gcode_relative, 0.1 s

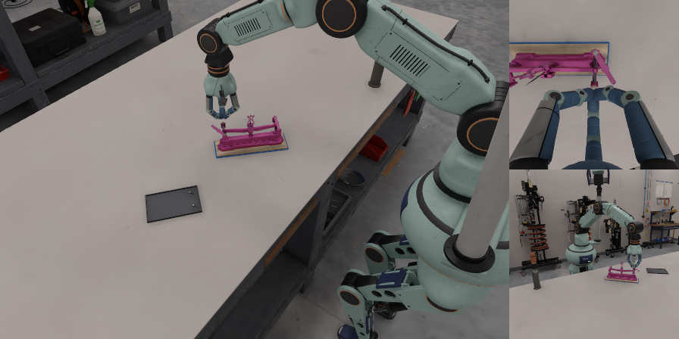R 617 110 111, 0 0 -100, 96 28 0, 0, tips 0 -8 142, 5 2 140, -5 1 141. Base. Camera -14 779 836, 42 -55 -73, -80 -60 -1

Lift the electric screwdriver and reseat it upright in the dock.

G91 G1 X-0.1 Y0.0 Z-2.2 A0.0 B0.0 C0.0 S15.3
